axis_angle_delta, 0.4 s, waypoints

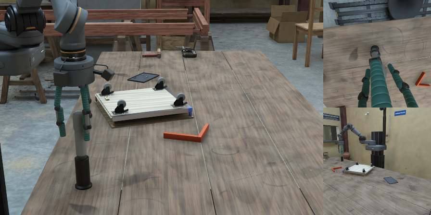R 378 -451 165, 0 1 -100, -60 80 0, 70. Base. Camera 601 -1654 649, 0 94 -33, 100 0 -1

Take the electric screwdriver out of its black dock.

position: 0.0 0.0 -0.2; rotation: -0.88 -0.47 0.08 0.1
